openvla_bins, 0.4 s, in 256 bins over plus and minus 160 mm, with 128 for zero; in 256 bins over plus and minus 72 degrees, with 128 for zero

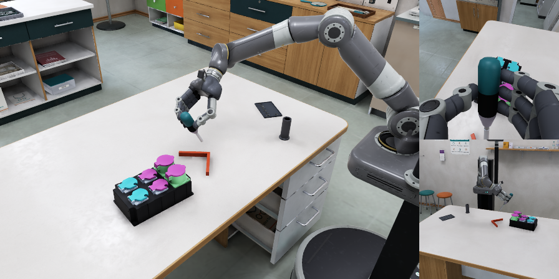R -67 -66 1232, -43 87 -25, -86 -31 41, 29, tips 0 -28 175, 30 24 178, 0 25 177, -30 25 178. Base. Camera 915, 1 -82 -57

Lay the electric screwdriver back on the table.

172 141 187 153 117 107 24 128 128 128 128 128 128 128 128 128 128 128 128 128 128 128
